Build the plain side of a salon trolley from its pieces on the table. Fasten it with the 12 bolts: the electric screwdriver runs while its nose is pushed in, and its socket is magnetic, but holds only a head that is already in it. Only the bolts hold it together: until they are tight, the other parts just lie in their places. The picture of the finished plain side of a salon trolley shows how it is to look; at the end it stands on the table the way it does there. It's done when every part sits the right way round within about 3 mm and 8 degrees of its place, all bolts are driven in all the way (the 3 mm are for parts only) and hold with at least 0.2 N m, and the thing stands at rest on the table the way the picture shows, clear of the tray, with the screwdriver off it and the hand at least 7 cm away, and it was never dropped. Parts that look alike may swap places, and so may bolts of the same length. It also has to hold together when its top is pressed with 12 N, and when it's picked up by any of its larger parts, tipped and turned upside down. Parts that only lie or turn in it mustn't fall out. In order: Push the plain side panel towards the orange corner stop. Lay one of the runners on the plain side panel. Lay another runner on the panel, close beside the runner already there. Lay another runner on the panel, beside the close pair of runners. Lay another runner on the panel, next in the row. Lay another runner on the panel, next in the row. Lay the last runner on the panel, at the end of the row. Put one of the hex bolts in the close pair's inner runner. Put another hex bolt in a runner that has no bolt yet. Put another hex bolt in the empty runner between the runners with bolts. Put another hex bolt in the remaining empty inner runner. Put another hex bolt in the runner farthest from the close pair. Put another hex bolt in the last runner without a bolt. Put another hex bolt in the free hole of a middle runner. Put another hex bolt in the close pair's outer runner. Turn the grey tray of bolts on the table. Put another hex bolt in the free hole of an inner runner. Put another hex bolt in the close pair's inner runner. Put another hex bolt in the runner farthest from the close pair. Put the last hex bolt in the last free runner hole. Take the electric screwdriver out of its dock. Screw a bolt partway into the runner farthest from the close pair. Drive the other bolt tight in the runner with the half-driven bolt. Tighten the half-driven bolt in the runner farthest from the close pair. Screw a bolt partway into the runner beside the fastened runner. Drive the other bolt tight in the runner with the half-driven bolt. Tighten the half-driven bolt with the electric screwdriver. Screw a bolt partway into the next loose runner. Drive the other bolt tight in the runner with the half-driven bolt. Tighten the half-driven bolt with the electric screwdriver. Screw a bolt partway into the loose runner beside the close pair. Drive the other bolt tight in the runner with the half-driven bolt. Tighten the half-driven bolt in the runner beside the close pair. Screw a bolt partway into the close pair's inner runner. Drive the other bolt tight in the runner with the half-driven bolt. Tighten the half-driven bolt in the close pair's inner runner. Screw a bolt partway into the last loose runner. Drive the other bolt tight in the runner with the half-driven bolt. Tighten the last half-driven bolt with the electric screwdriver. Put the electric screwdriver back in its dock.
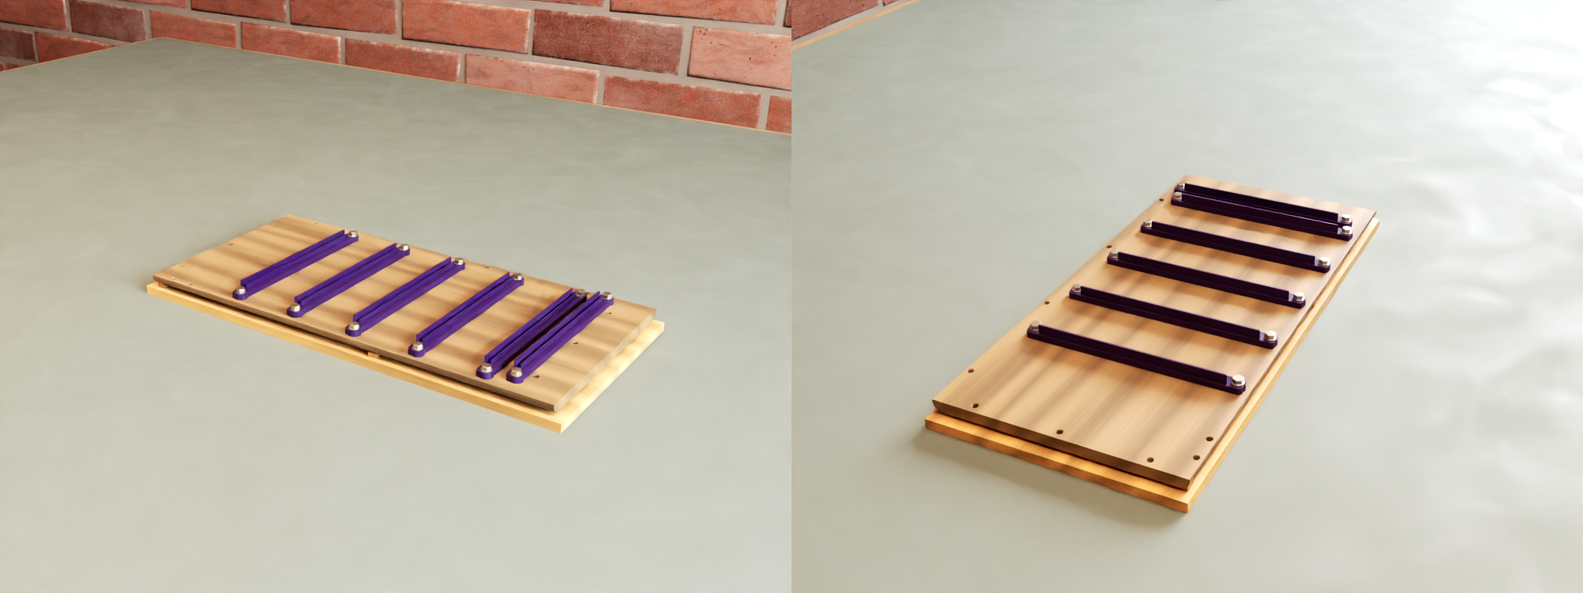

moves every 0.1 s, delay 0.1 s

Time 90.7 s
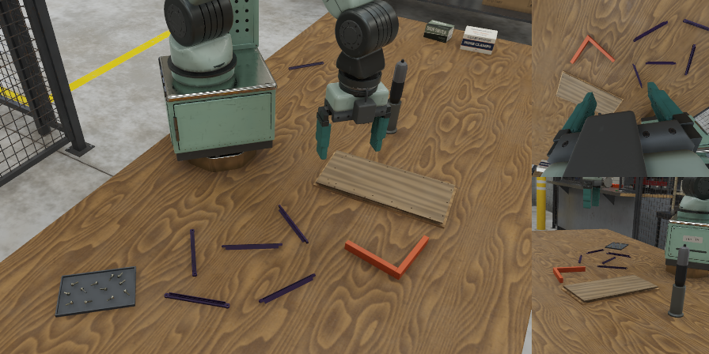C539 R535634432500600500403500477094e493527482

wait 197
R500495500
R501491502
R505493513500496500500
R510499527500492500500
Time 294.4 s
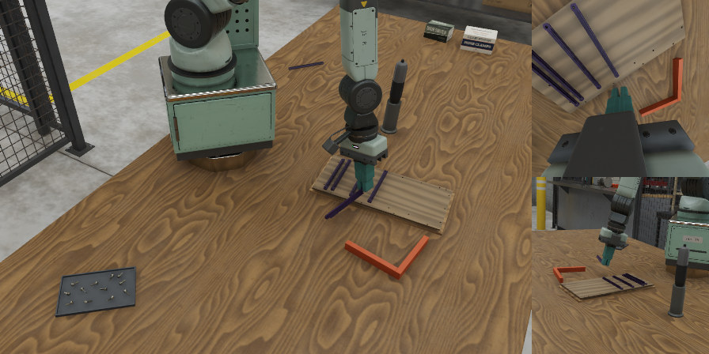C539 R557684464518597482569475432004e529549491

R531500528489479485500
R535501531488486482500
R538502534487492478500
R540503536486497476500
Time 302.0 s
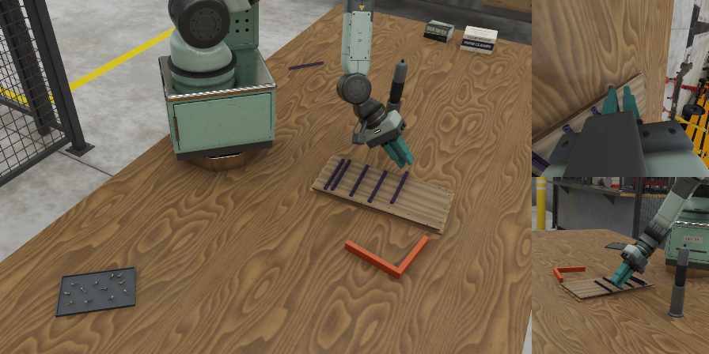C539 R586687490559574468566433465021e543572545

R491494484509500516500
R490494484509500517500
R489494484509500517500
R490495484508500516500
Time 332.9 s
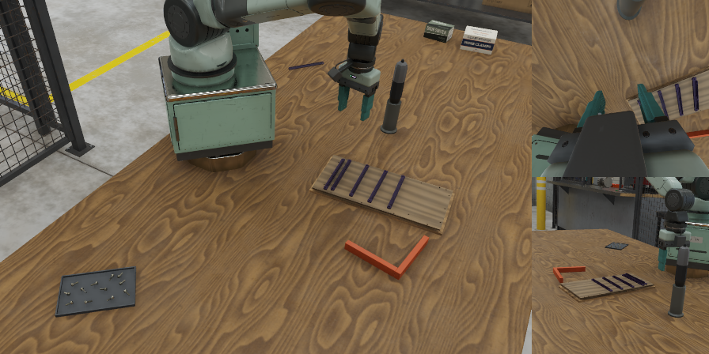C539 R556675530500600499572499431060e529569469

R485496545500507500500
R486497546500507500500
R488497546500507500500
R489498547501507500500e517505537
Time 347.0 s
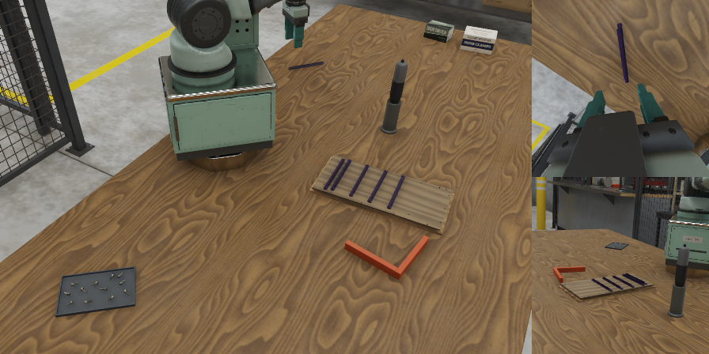C539 R524677640500600500536500407060e539589565

Re506519495
Re506523494
Re505521495
R500500500
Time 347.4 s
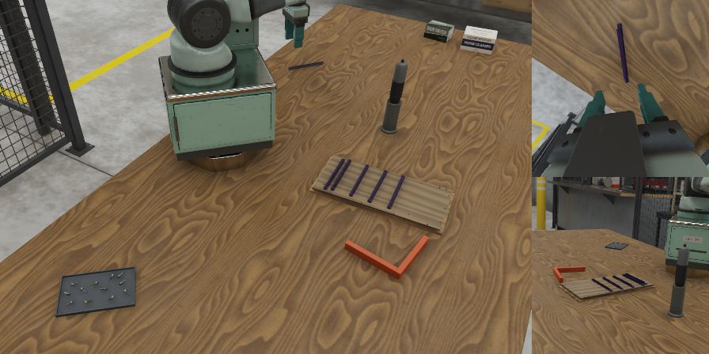C539 R524677640500600500536500407060e542599563

hold
hold
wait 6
R499501499500500500468
R498504496500501500500
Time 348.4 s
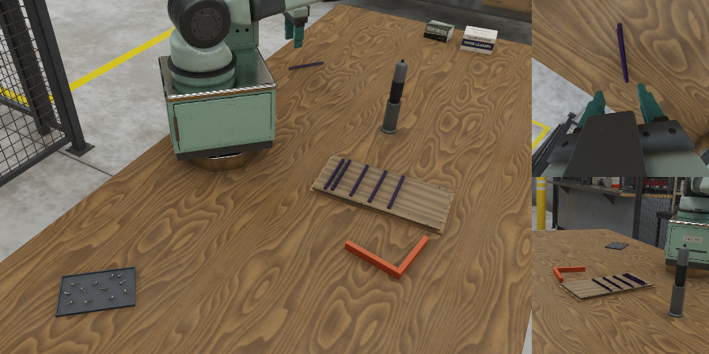C539 R524677640500600500536500407060e542599563

R496510492
R493516488500501500500
R491522487500501500500e504512494
R492526487500502500500
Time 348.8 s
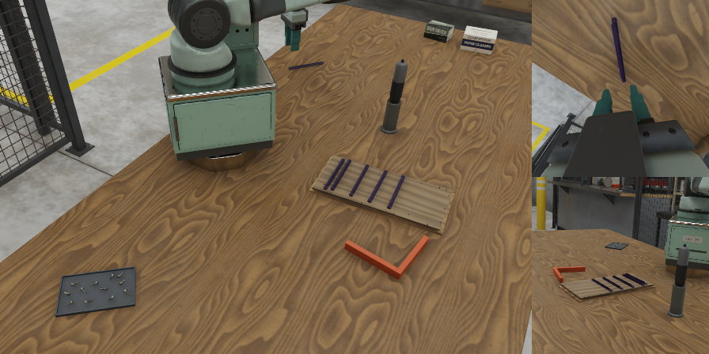C539 R522681637500600500535500406029e543600561

R494528490
R496528495
R498524498e498516502
R500516499
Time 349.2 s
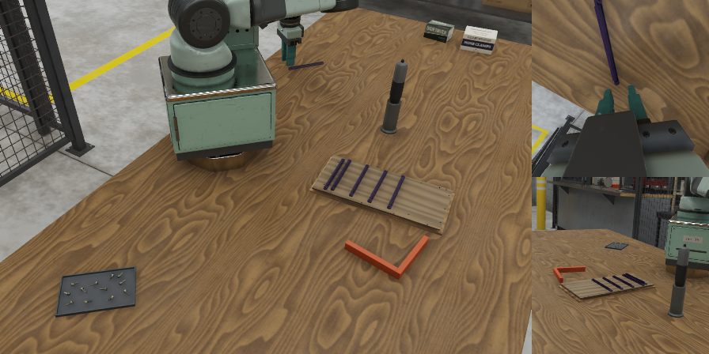C539 R520693633500600500533500406028e544606560

R501509499
R500503500
hold
hold
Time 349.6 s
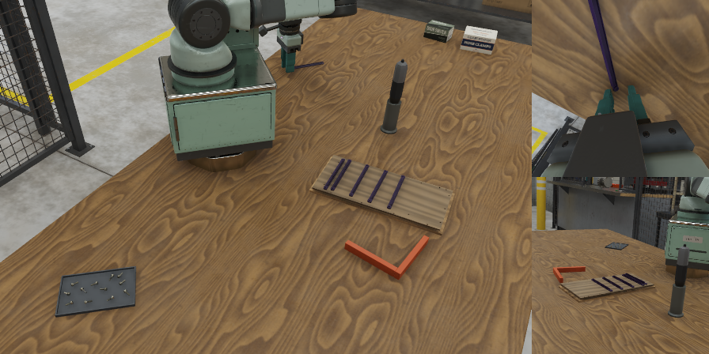C539 R520698633500600500533500406028e543610560

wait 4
R500503501
R500505501
R500504500499500500500
R501501500499500500472
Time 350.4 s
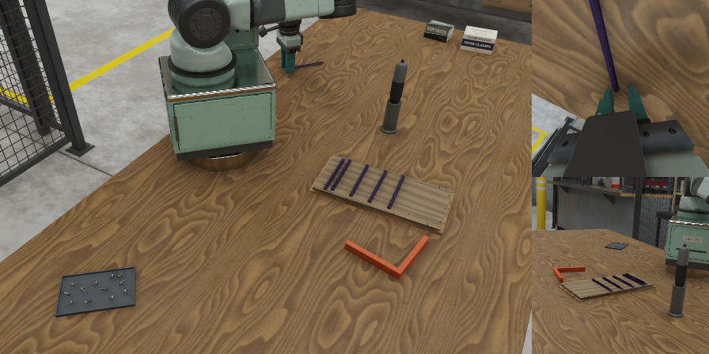C539 R520699633500600500534500406028e543610561

hold
R500500500
hold
hold
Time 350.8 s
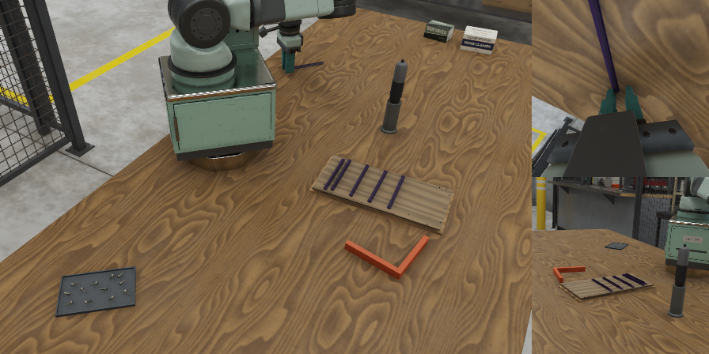C539 R520699633500600499534499406006e543610561

hold
hold
hold
hold
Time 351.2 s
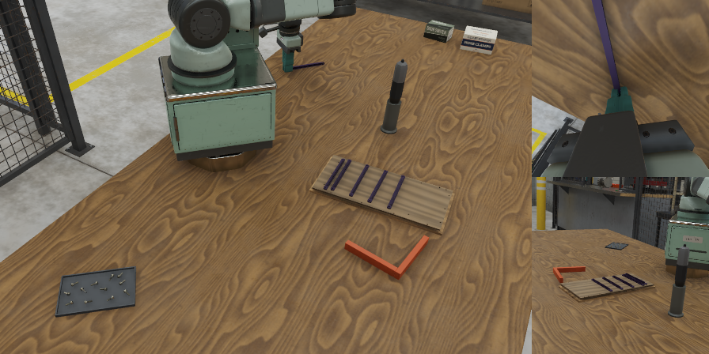C539 R520699633500600499533499406004e543610561

hold
hold
Re491459517
hold
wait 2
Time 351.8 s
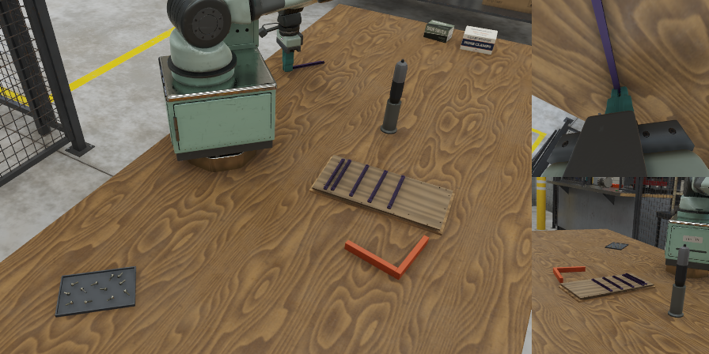C539 R520699633500600499534499406004e541600565

hold
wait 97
R500497500
R500492500
R501485495
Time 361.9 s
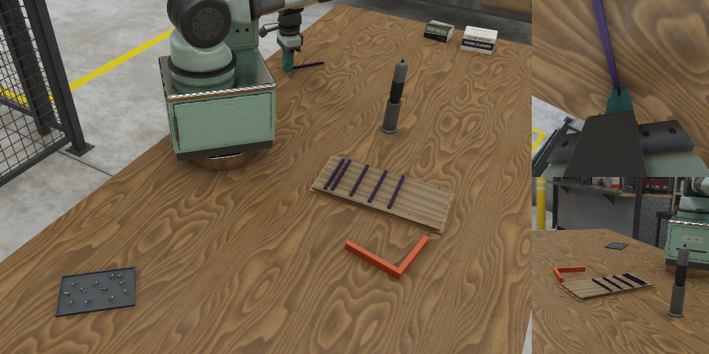C539 R520698633500600499534499406004e541599565

R503477485498500501500
R505473473496500502500
R507474462494500503500
R508477454493500504500
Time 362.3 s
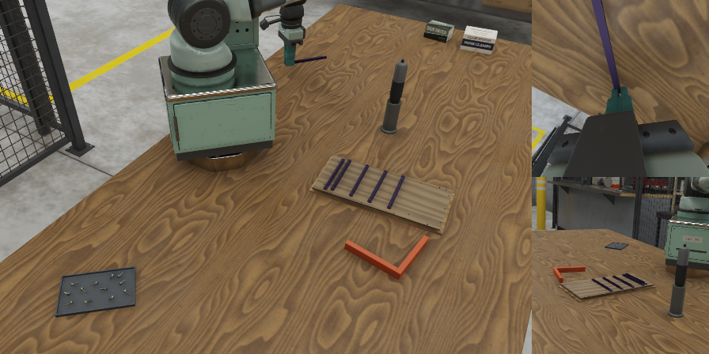C539 R521690627499600497533497406004e543592560

R509480450492500505500
R509483450493500506500
R509485448494500506500
R509487448494500506500
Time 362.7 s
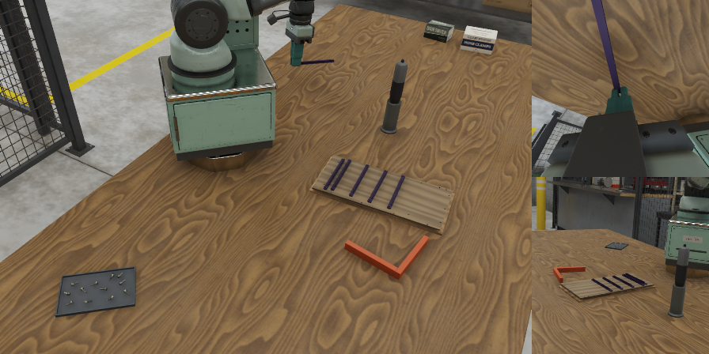C539 R525680603491599486534490406004e548581540

R509488448495501507500
R509489450497504507500
R510490450499509507500
R511492454500514505500
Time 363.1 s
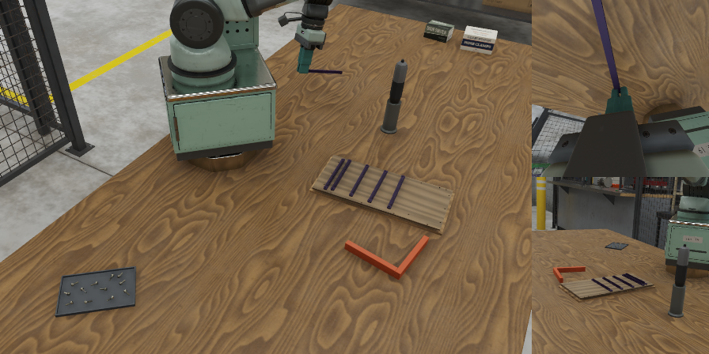C539 R528676584483597482532488406004e549576525

R511493458502517504500
R511494462503518503500
R511495467503518502500
R512496469503518501500
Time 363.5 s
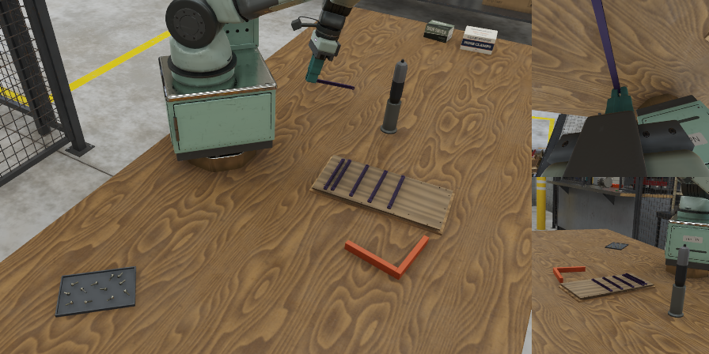C539 R532672565473596490510492401004e545571503

R512497473503518500500
R513497474503518499500
R513498475503518498500
R514499477504518497500
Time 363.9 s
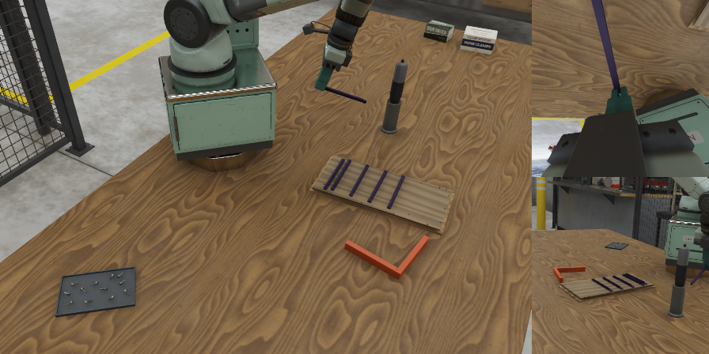C539 R538671553472596502483497401004e539568486

R515499478504518497500
R515499479503517496500
R516499480502517495500
R517499480502518495500
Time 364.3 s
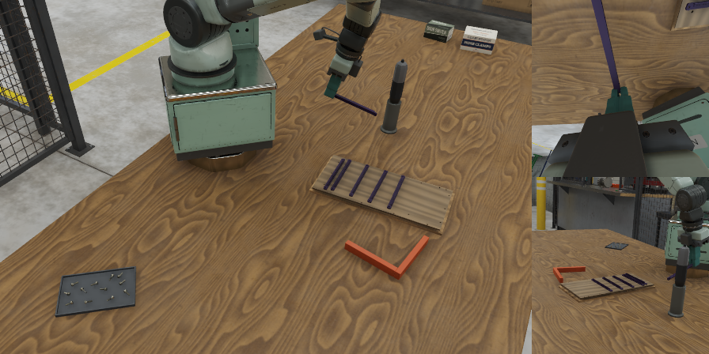C539 R544670543479597514458504410004e531564475

R517500481503518495500
R517500481503518494500
R517501481502517494500
R517501481501517493500
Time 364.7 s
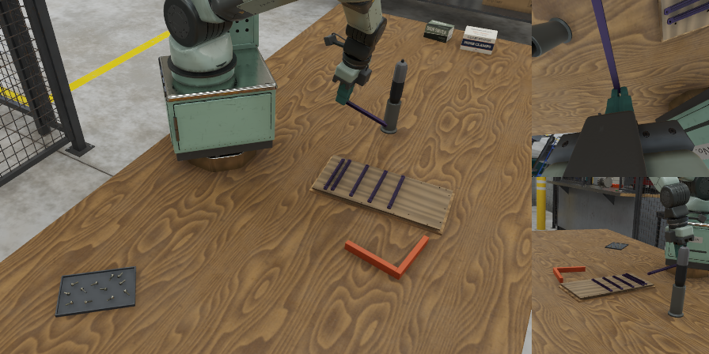C539 R551670535491597522435511424004e524560469

R518501482501517493500
R518501482501517493500
R519502481501517492500
R519502482500517492500
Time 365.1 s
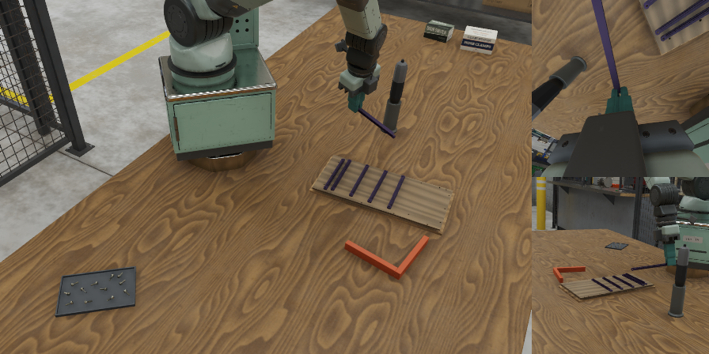C539 R559671527507597524420520443004e519554469

R519501482500516492500
R519501481500517491500
R518502482499517491500
R518502483499517492500
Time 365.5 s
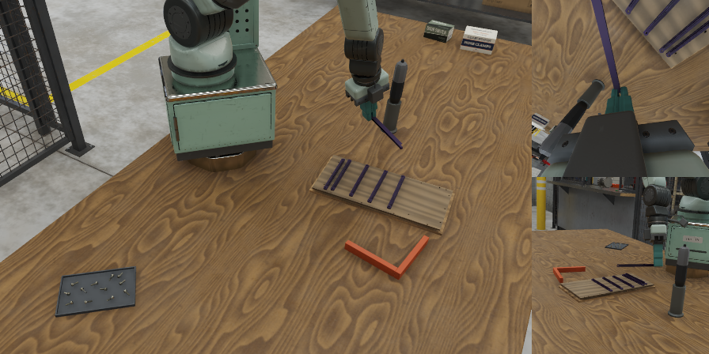C539 R567672518526594520411532467004e520546481

R523503480499518490500
R522503481499517490500
R520504481499517490500
R520504481498516491500
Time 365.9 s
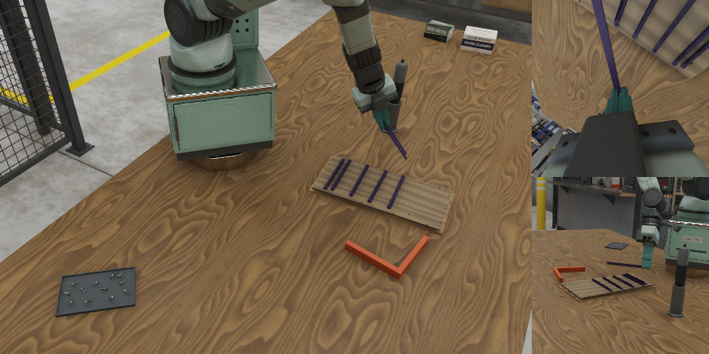C539 R575673511540591510410541487004e517560461

R520505481498516491500
R520506481498516490500
R519507482497516490500
R519508482497516490500
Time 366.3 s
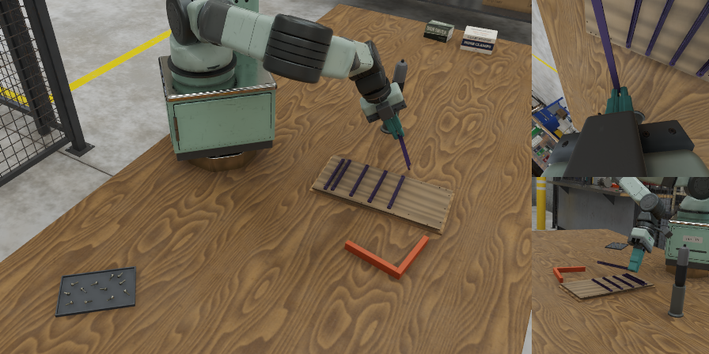C539 R585676501555584495417555509004e508602441

R519509482497516490500
R519510482496516490500
R518512483496515491500
R517515484496514492500
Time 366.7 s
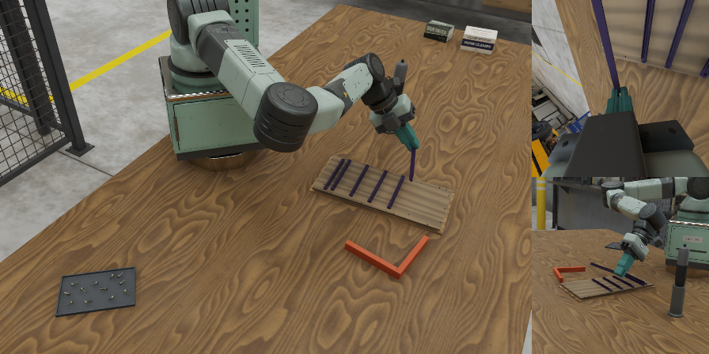C539 R592679494562576479428565524004e506624442

R516519486496511493500
R513519489497507494500
R508516494
R503511498500500500500
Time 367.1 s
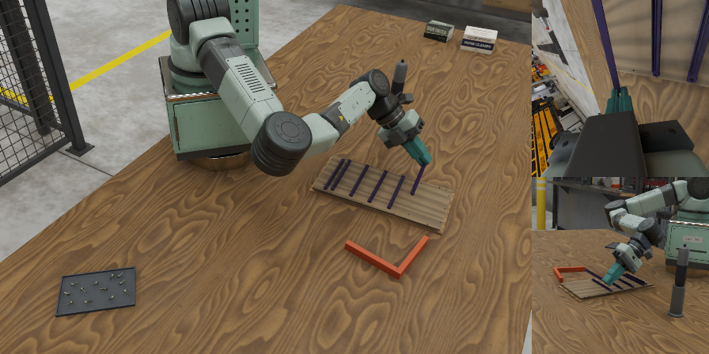C539 R599686487565567465441574532004e504643448

hold
R500501501
hold
hold
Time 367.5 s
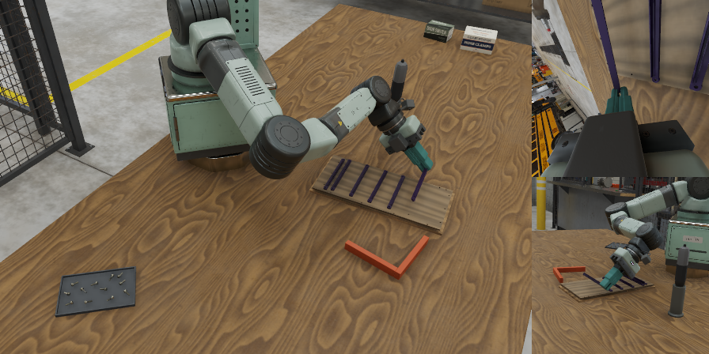C539 R599688487565568465440574532004e504643448

Re498505502
hold
hold
hold
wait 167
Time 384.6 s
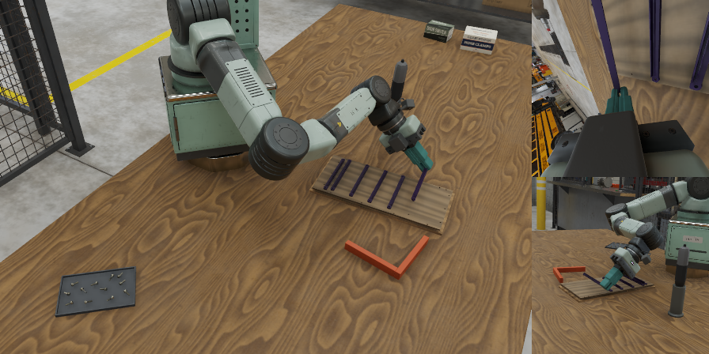C539 R599688487565568465440574532004e504645449

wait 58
R500500500500498500500
R500502501500496500500
R500504501500493500500
R500505502500490501500
R500507503501488502500
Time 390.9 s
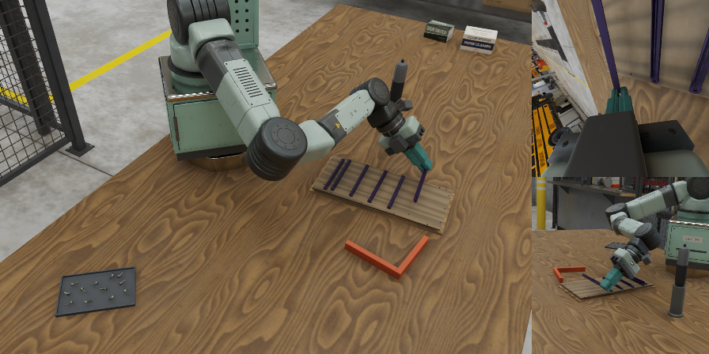C539 R599689487567568470438574527004e502643447

R500510503501487502500
R500511502501490502500
R500510501500495501500
R500507501500498500500
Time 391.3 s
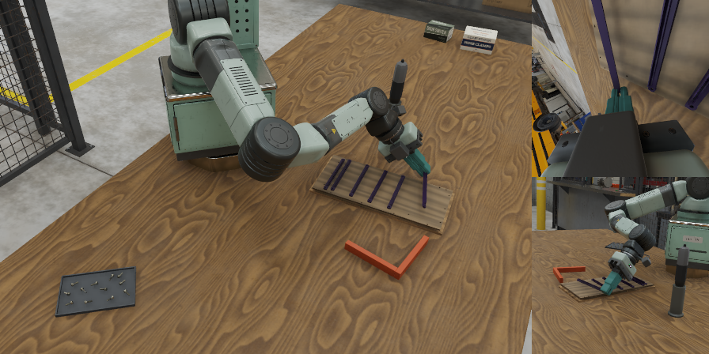C539 R599693488569570481432571518004e499642444

R500505500
hold
hold
hold
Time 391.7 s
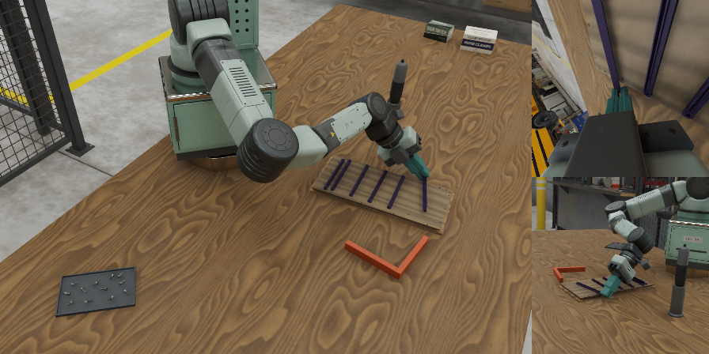C539 R599695488569570482432571517004e498643445

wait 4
R500500500500500500515
R500500500500500500509
hold
hold
hold
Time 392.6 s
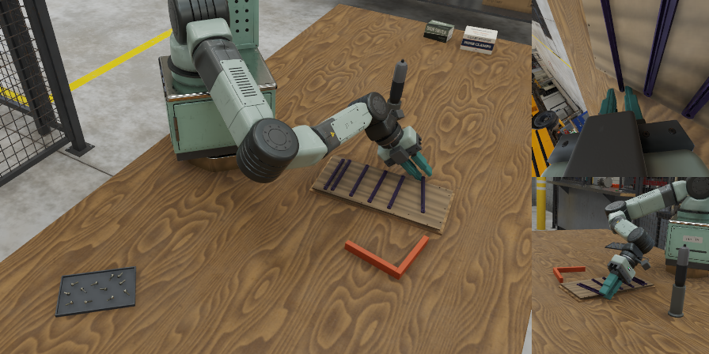C539 R599695488569570482432571517014e498643445

hold
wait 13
R500500502
R501499506
R502495509
